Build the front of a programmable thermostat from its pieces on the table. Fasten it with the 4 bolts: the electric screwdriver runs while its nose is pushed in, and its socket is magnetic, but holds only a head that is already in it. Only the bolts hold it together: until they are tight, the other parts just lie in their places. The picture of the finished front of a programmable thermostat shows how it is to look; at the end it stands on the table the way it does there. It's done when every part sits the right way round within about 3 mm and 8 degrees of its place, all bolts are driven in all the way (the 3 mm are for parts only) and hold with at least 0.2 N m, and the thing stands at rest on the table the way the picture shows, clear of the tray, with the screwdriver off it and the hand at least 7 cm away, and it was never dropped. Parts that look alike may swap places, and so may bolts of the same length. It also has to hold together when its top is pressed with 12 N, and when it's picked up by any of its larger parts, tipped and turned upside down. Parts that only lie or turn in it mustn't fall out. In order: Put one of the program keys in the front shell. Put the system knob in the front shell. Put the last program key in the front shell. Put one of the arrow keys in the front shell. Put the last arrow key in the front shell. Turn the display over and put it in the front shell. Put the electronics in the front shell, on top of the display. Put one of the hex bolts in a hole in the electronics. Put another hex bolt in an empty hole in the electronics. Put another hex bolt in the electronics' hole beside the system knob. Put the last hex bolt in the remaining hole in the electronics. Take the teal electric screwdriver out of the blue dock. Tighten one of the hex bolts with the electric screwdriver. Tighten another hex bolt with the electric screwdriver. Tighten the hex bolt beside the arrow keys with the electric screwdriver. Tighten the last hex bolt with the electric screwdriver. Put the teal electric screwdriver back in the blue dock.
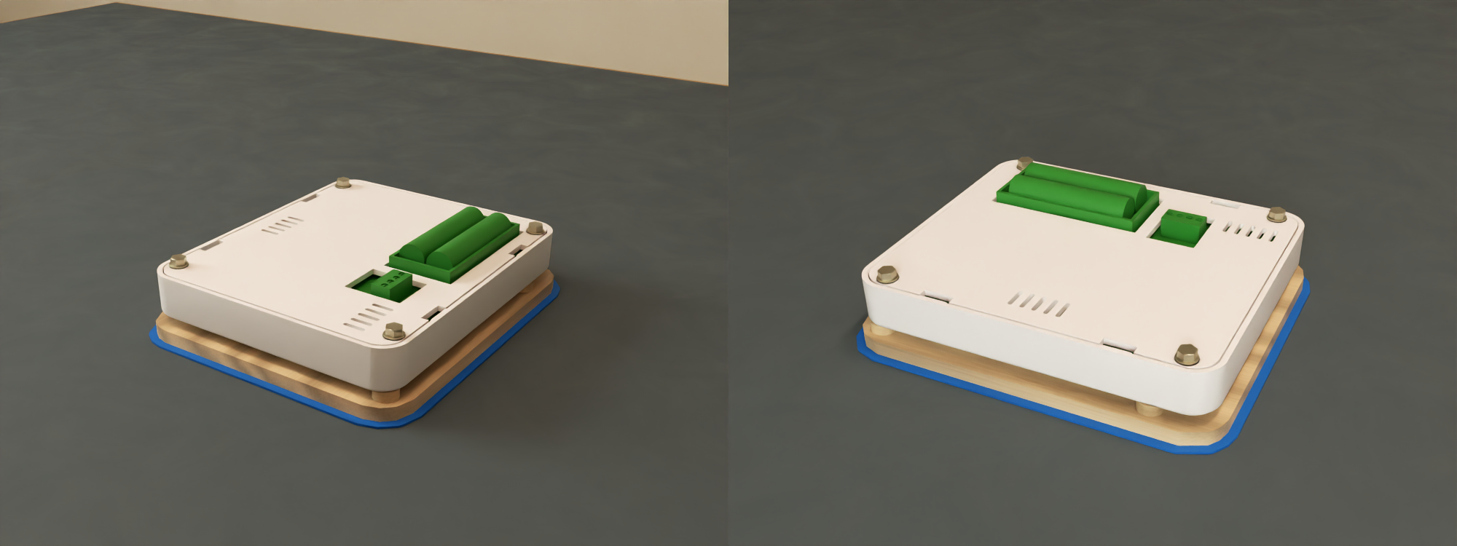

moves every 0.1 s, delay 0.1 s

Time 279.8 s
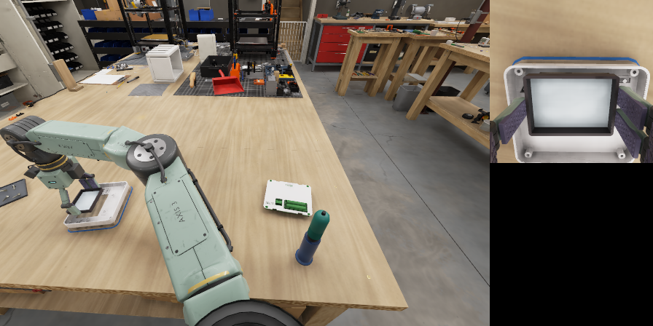C541 R370627352500600499488501599093e456567326

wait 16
R500501501
R501501502501500501500
R501501503502500503500
R501501503503500503500
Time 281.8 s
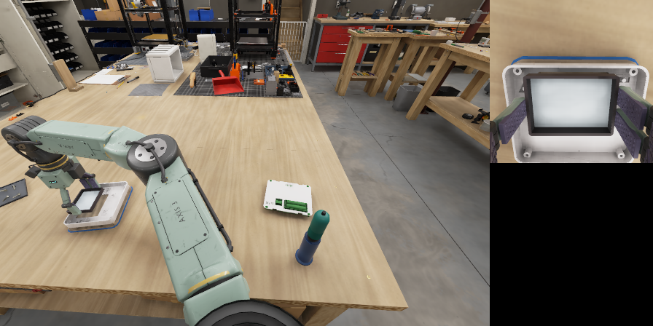C542 R370628352499600500488500599093e457567326

R501502502
R501504501
R501505501
R500505500
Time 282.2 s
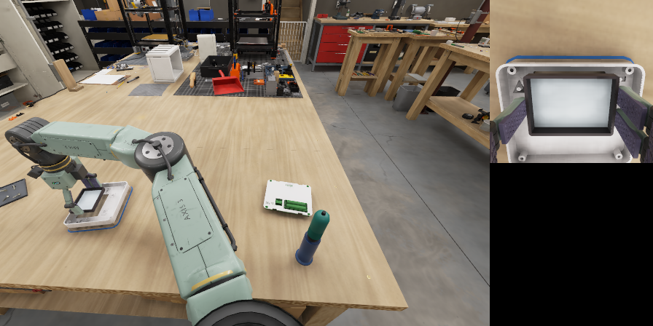C541 R371629353497600502488497599093e460567328

R500505500
R500505500
R500505500
R500505500
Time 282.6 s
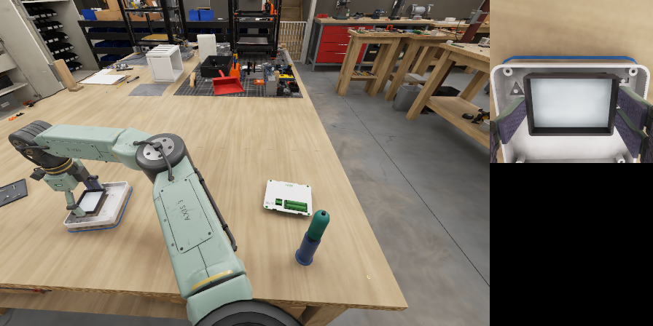C541 R371631353497600502488497599093e460568328

R500505500
R500505500
R500504500
R500503500500500501500
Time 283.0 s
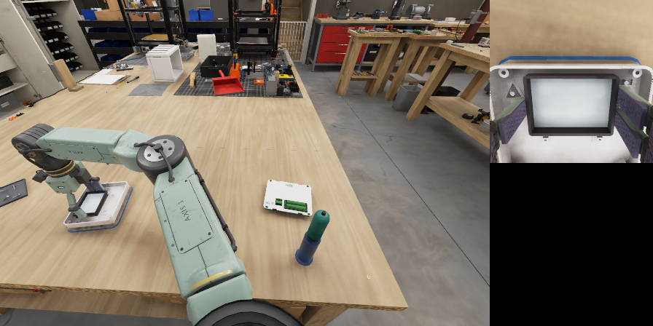C542 R371633353497600502488497599093e460569328

R501502499
R502501498
R502500498
R502500498
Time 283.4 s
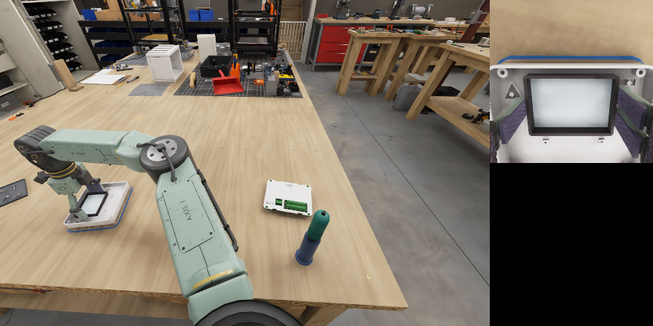C541 R371634353496600503488497599093e461569329

R501501499499500499500
R501502499498500497500
R501502499498500497500
R501502499498500497500
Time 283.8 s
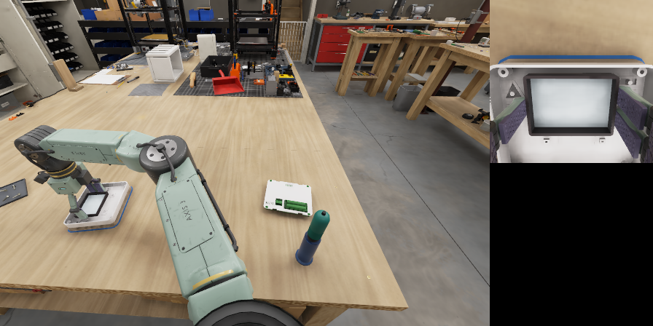C542 R371634353497600502488498599093e460570328

R500503499
R500503500
R500502500500500499500
hold
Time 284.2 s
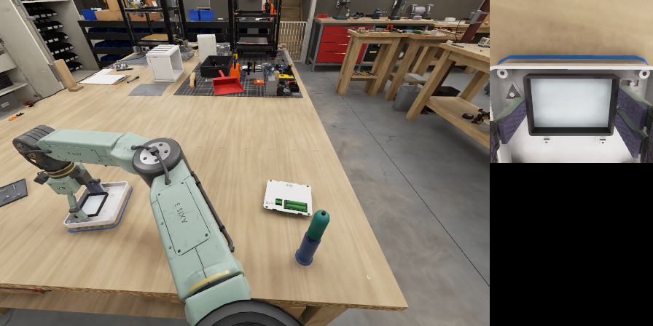C541 R371634353500600500488500599093e458570327

hold
hold
hold
R501502500500500500514
R501502500500500500509
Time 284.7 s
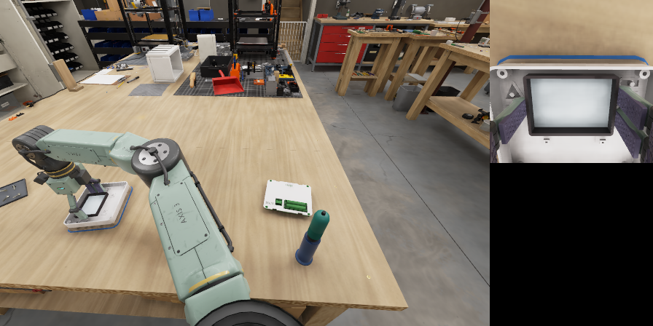C541 R371634353500600500488500599093e457570327

hold
hold
R499500500
hold
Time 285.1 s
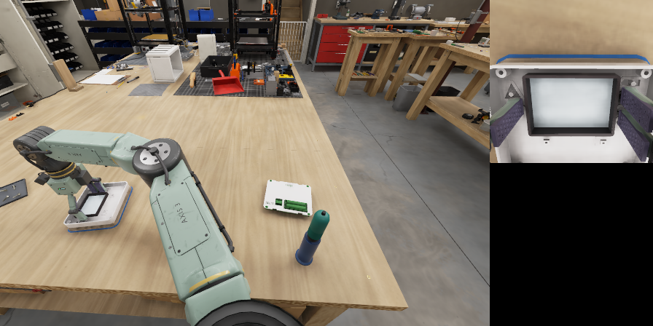C541 R371635353500600500488500599102e458570327

hold
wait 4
R500498500
R500490500
R499481500
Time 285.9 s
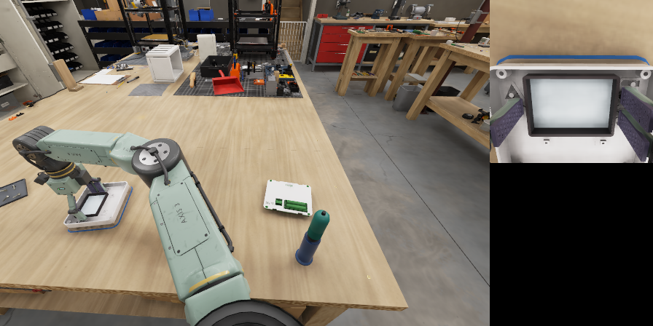C542 R371634353500600500488500599102e457570327

R500473499
R500471499
R500475500
R500480501
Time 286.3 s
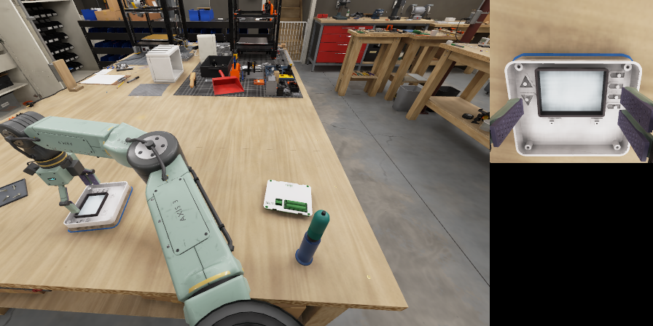C541 R371623352500600500488500599102e457566326

R500490501
R500497500
hold
hold
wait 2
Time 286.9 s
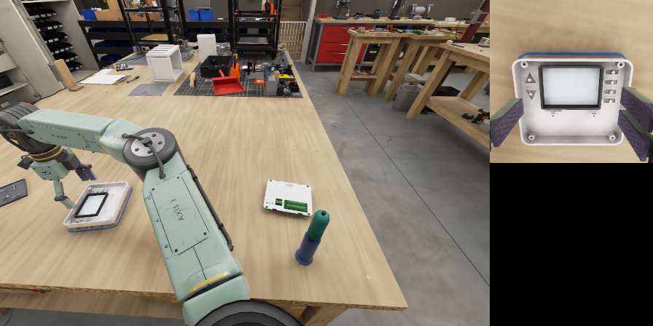C542 R371619353500600500488500599102e457563325

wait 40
R506500500500504500468
R518501500500510500500
R531500501500518500500
R543500501499525500500
